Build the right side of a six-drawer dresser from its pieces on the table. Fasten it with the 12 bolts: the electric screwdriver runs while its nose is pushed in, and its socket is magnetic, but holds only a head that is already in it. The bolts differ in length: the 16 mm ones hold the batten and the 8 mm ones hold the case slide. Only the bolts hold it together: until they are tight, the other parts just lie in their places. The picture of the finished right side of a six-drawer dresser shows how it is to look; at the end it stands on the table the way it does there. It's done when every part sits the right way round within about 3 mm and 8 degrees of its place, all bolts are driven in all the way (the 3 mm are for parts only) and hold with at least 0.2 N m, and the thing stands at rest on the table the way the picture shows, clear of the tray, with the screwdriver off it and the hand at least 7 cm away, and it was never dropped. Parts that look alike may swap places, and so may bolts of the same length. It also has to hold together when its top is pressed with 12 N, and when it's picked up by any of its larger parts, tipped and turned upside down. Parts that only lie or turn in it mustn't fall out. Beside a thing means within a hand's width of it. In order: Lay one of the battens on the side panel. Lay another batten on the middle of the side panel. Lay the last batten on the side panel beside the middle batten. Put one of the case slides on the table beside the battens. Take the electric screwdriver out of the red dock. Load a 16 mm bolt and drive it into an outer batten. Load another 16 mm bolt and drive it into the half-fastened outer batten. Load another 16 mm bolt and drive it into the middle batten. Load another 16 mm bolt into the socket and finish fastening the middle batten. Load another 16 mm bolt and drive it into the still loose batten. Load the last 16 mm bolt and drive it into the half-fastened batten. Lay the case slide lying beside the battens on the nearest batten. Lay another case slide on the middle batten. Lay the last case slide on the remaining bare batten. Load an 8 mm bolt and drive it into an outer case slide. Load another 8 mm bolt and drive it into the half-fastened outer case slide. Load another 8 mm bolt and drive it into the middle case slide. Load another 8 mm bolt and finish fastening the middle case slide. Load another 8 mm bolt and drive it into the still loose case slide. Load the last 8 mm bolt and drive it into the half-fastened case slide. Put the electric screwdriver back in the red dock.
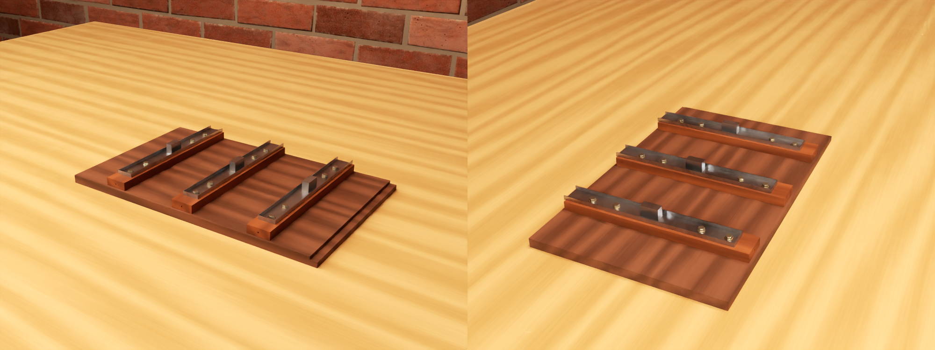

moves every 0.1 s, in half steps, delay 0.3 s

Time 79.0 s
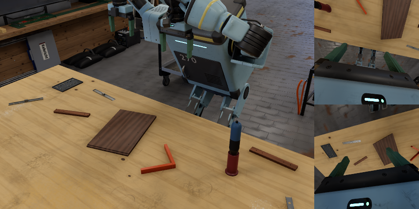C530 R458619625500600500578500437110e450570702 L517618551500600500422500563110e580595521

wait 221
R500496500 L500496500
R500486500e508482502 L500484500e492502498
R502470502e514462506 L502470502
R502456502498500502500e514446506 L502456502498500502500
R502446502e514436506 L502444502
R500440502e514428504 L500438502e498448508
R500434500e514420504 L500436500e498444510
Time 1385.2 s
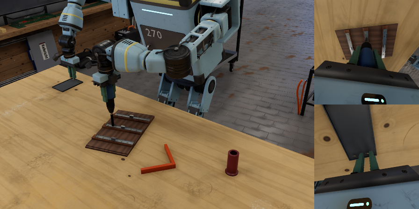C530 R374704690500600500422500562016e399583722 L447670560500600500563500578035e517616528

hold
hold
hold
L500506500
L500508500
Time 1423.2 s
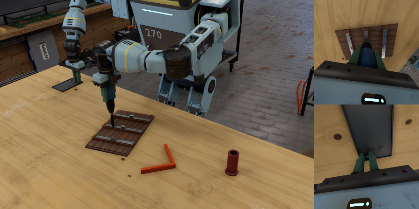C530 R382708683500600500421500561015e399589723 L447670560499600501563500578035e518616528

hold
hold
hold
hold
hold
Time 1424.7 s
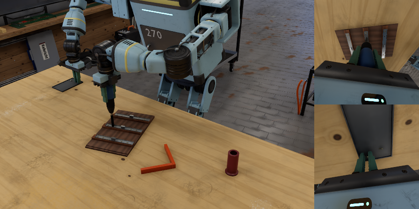C530 R382708683500600500421500561011e399589723 L447670560499600501563500578035e518616528

R500492500
R500488500
R500490502
hold
hold
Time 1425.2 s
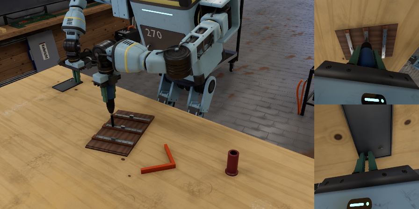C530 R382707683500600500421500561011e399588723 L447670560499600500563500578035e518616528

R500500500
hold
hold
hold
hold
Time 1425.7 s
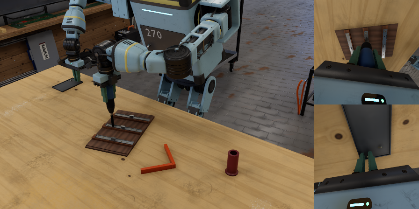C530 R382706684500600500421500561011e399587722 L447670560499600500563500578035e518616528

hold
R496498498
R492498494
R490502490500502500500
R488504490
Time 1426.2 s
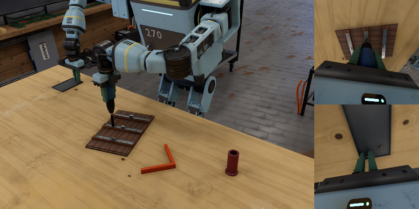C530 R381706683500600500421500561011e399587722 L447670560499600500563500578035e518616528

R486506490
R488508490498500502500
R494508494
R498504498500500500504
R500502500
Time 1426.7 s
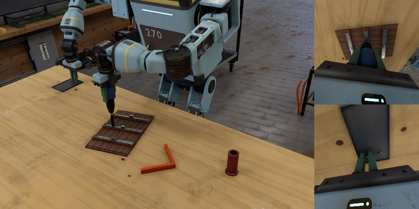C530 R378707681500600500422500562011e399590723 L447670560500600501563500578035e518616528

hold
hold
hold
hold
hold
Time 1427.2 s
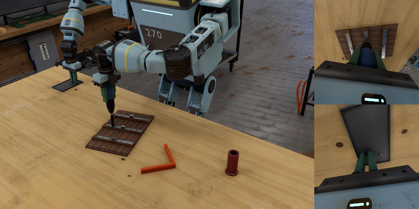C530 R378708681500600500422500562011e398591723 L447670560499600501563500578035e518616528

hold
hold
hold
hold
hold
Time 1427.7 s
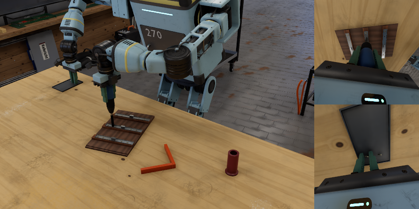C530 R378708681500600500422500562015e398591723 L447670560499600501563500578035e518616528

hold
hold
hold
hold
hold
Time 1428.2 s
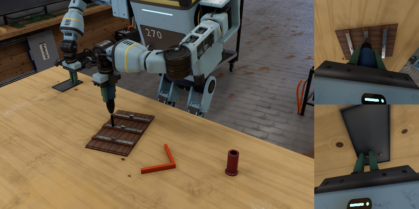C530 R378708681500600500422500562015e398591723 L447670560499600501563500578035e518616528

hold
hold
hold
hold
hold
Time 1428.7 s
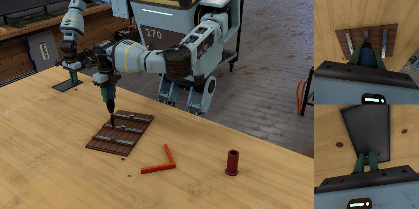C530 R378708681500600500422500562015e398591723 L447670560499600501563500578035e518616528

hold
hold
hold
hold
hold
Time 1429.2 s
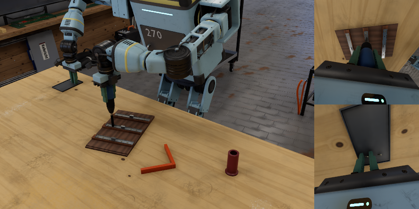C530 R378708681500600500422500562015e398591723 L447670560499600501563500578035e518616528

hold
hold
hold
hold
hold
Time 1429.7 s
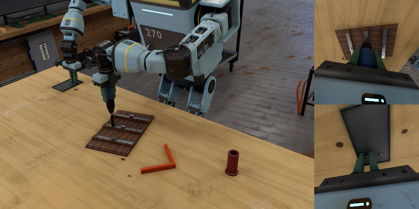C530 R378708681500600500422500562015e398591723 L447670560499600501563500578035e518616528

hold
hold
hold
hold
hold
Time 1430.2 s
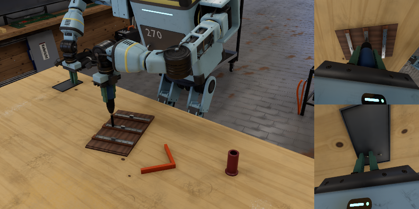C530 R378708681500600500422500562015e398591723 L447670560499600501563500578035e518616528

hold
hold
hold
hold
hold
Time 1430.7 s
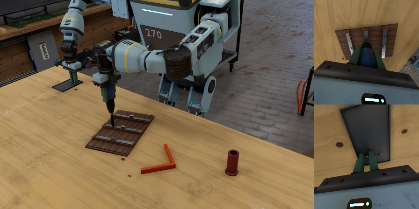C530 R378708681500600500422500562015e398591723 L447670560499600501563500578035e518616528

hold
hold
hold
hold
hold
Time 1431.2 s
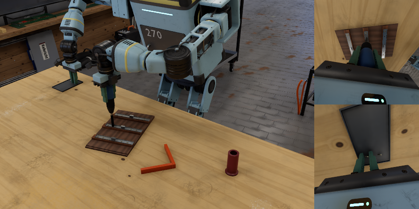C530 R378708681500600500422500562015e398591723 L447670560499600501563500578035e518616528

hold
hold
hold
hold
hold
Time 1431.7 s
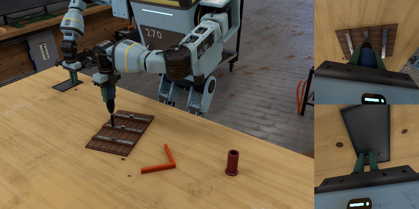C530 R378708681500600500422500562015e398591723 L447670560499600501563500578035e518616528

hold
hold
hold
hold
hold
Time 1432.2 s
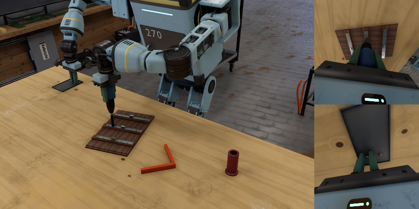C530 R378708681500600500422500562015e398591723 L447670560499600501563500578035e518616528

hold
hold
hold
hold
R500500500500500500494
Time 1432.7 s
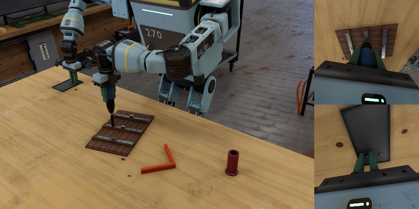C530 R378708681500600500422500562015e398591723 L447670560499600501563500578035e518616528

R500496500500502500500
R500492500500504500496
R500486500500512500500
R500484500500524500500
R502486500500542500500
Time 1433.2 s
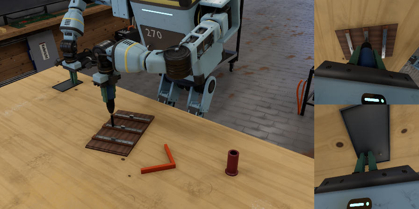C530 R378707681500600500422500563010e399591723 L447670560499600500563500578035e518616528

R504492500500558500500
R504496500500568500500
R504498500500574500500
R504498500500576500500
R504498500500576500500
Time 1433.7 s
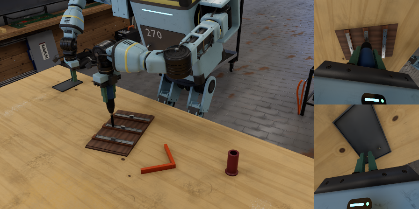C530 R378704680500600500450500587010e399588723 L447670560499600501563500578035e518616528

R504498498500576500500
R504498498500574500500
R504500500500570500500
R504500500502562500500
R504498498500548500500
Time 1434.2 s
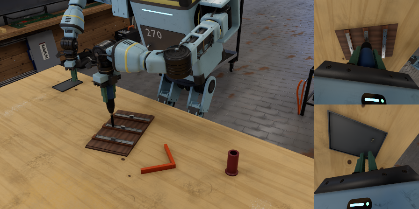C530 R379703680500600500520500598010e399587723 L447670560499600500563500578035e518616528

R502498498500530500500
R500500500500514500500
R500500500500504500500
hold
hold
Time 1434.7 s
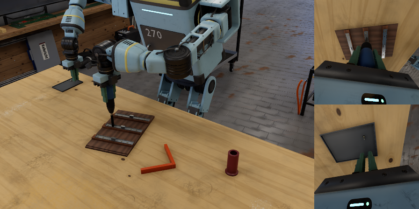C530 R380703680500600500560500580010e399587723 L447670560499600501563500578035e518616528

R500500500500500500500
hold
hold
hold
hold
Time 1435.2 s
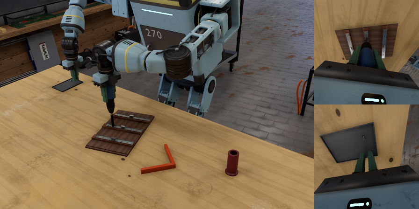C530 R380703680500600501561500579010e399587723 L447670560499600501563500578035e518616528

hold
hold
hold
hold
hold
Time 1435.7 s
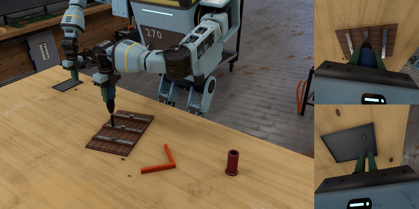C530 R380703680500600501561500579010e399587723 L447670560499600501563500578035e518616528

hold
hold
hold
hold
hold
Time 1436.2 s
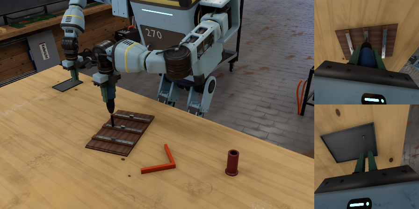C530 R380703680500600500561500579010e399587723 L447670560499600501563500578035e518616528

hold
hold
hold
hold
hold
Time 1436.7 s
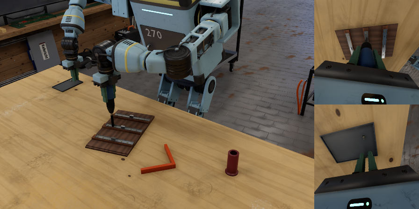C530 R380703680500600501561500579010e399587723 L447670560499600501563500578035e518616528

hold
hold
hold
hold
hold
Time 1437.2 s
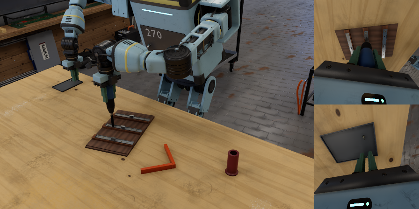C530 R380703680500600501561500579010e399587723 L447670560499600501563500578035e518616528

hold
hold
hold
hold
hold
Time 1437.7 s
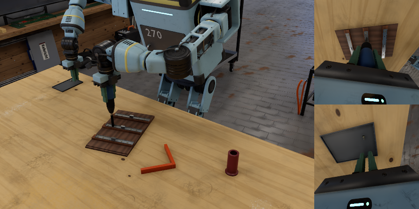C530 R380703680500600501561500579010e399587723 L447670560499600500563500578035e518616528

hold
hold
hold
hold
hold
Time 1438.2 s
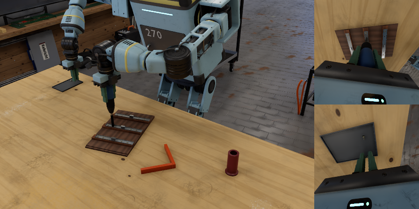C530 R380703680500600501561500579010e399587723 L447670560499600501563500578035e518616528

hold
hold
hold
hold
hold
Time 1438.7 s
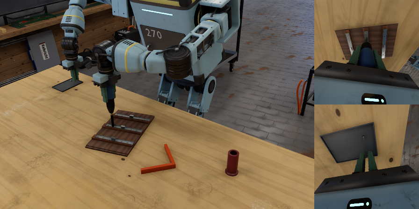C530 R380703680500600501561500579010e399587723 L447670560499600501563500578035e518616528

hold
hold
hold
hold
hold
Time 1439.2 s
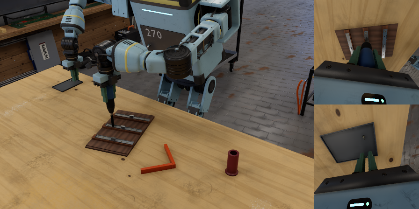C530 R380703680500600501561500579010e399587723 L447670560499600501563500578035e518616528

hold
hold
hold
hold
hold
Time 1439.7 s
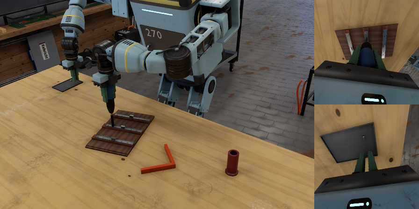C530 R380703680500600501561500579010e399587723 L447670560499600501563500578035e518616528

R496500502
R492500506
R486500514
R480500520500502500500
R478500520498502500500
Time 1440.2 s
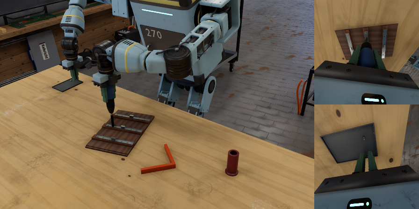C530 R379703680500600500561500579010e399587723 L447670560499600501563500578035e518616528

R480498520
R486498516
R490500510
R494500504
hold
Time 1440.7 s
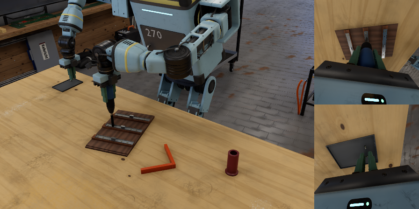C530 R375703685500600500562500579010e399586723 L447670560500600500563500578035e518616528

hold
hold
hold
hold
hold
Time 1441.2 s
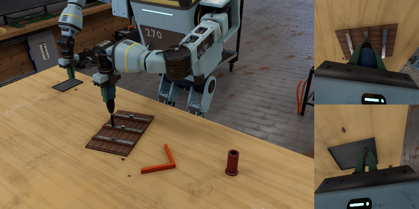C530 R374703686500600500562500579010e399585723 L447670560499600501563500578035e518616528

hold
hold
hold
hold
hold
